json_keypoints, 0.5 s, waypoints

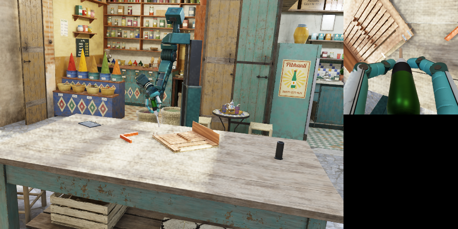R 219 423 166, -22 25 -94, 57 -75 -33, 25, tips 0 -20 151, 19 11 151, -18 11 151. Base. Camera 468 2332 605, -18 -96 -23, -98 17 5
{"arm": {"points": [245.3, 393.1, 279.6, 205.9, 439.9, 173.9, 231.8, 405.8, 158.8], "thumb": [0.0, -19.6, 151.2], "index": [19.4, 11.2, 151.3], "middle": [-18.4, 10.6, 151.1]}, "base": [0.0, 0.0, 0.000]}

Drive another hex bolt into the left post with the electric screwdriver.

{"arm": {"points": [370.8, 238.1, 211.0, 358.9, 325.7, 128.5, 365.6, 303.1, 109.1], "thumb": [2.0, 4.6, 138.1], "index": [-15.6, -10.8, 124.3], "middle": [16.6, 1.6, 129.1]}}
